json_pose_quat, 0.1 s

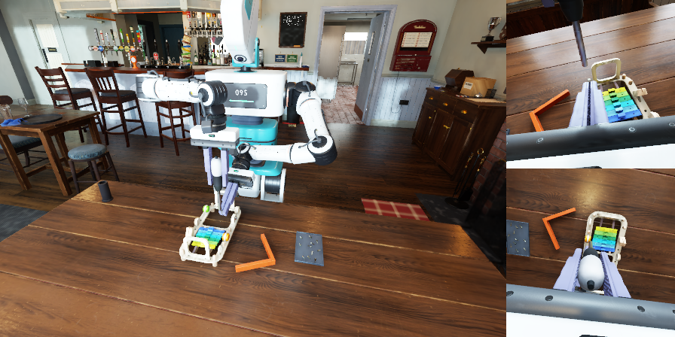R 494 12 281, 0 0 -100, 0 -100 0, 34. L 461 12 144, 85 -10 -51, -12 -99 0, 2. Base. Camera 1101 245 644, -88 -18 -45, -20 98 1
{"right": {"position": [0.494, 0.012, 0.281], "rotation": [0.000, 1.000, 0.000, 0.002], "gripper": 0.034}, "left": {"position": [0.461, 0.012, 0.144], "rotation": [0.029, 0.867, -0.054, 0.495], "gripper": 0.002}, "base": [0.000, 0.000, 0.000]}

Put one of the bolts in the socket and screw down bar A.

{"right": {"position": [0.487, 0.011, 0.275], "rotation": [0.000, 1.000, 0.000, 0.001], "gripper": 0.024}, "left": {"gripper": 0.000}}
